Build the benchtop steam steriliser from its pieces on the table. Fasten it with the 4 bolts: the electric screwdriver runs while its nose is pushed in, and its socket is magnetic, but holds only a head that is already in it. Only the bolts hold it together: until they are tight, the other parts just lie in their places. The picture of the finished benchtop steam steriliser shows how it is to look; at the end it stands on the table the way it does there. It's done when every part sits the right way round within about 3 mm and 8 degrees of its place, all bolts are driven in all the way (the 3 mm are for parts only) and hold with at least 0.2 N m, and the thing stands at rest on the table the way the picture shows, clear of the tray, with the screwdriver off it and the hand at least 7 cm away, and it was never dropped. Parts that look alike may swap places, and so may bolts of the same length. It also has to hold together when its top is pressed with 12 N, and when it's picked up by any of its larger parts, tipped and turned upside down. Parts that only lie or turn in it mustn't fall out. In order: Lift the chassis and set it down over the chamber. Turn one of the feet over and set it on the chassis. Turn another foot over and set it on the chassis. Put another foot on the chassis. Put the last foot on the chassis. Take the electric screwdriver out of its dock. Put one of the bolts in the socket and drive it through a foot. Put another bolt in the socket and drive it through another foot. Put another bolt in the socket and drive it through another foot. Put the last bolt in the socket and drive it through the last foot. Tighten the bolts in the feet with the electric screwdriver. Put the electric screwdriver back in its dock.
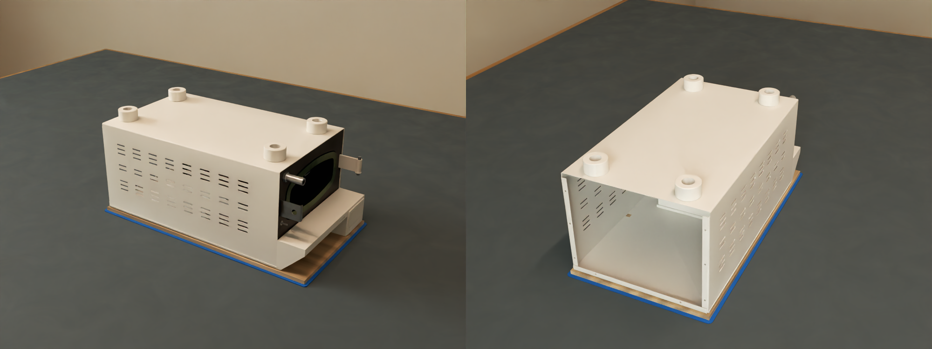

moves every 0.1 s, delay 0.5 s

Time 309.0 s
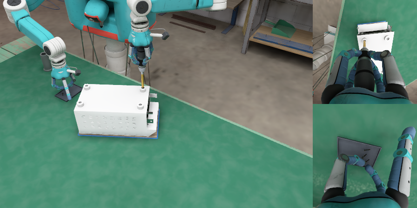C541 R393702508500600500411500455006t500491611i593500611m500510611r404500608e342630557 L484644477501600499560499420022t500517622i519500623m500482622r483500622e549596509

L501499501t502473482i463503471m507534474r530503479
Lt502473482i463503472m507534475r530503479
Lt502473482i463503472m507534475r530503479
Lt502473482i462503471m507534474r530503479
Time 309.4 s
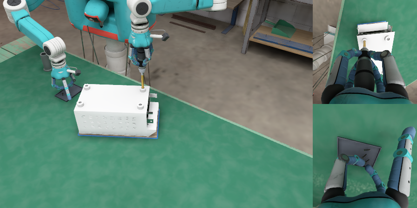C541 R393702508500600500411500455006t500491611i593500611m500510611r404500608e342630557 L484645477501600499560499420022t500517622i519500623m500482622r483500622e549597509

Lt502473482i462503471m507534475r530503479
Lt502473482i463503471m507534474r530503479
Lt502473482i463503472m507534475r530503479
Lt502473482i463503472m507534475r530503479
Lt502473482i462503471m507534475r530503479
Lt502473482i462503471m507534475r530503479
Lt502473482i463503471m507534474r530503479
Lt502473482i463503472m507534475r530503479
Lt502473482i463503472m507534475r530503479
L500499501t502473482i462503471m507534475r530503479
L500500501t502473482i462503471m507534475r530503479
L501501501t502473482i463503472m508534475r530503479
L501502500t502474482i463503472m508534475r530503479
L501502500t502474482i463503472m508534475r530503479
Lt502473482i463503472m508534475r530503479
L501502501t502474482i463503472m508534475r530503479
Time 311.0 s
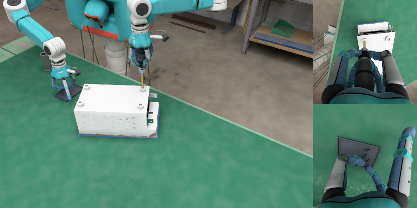C541 R393702508500600500411500455006t500491611i593500611m500510611r404500608e342630557 L484646477501600499560499420022t500517622i519500623m500482622r483500622e549597509

Lt502474482i463503472m508534475r530503479
L501502501t502474482i463503472m508534475r530503479
Lt502474482i463503472m508534475r530503479
L501502500t502474482i463503472m508534475r530503479
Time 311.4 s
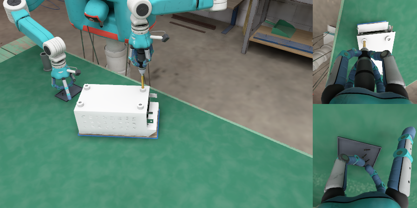C541 R393702508500600500411500455006t500491611i593500611m500510611r404500608e342630557 L484646477500600499560499420022t500517622i519500622m500482622r483500622e549597509

Lt502474482i463503472m508534475r530503479
Lt502474482i463503472m508534475r530503479
L500503501t502474482i463503472m508534475r530503479
Lt502474482i463503472m508534475r530503479
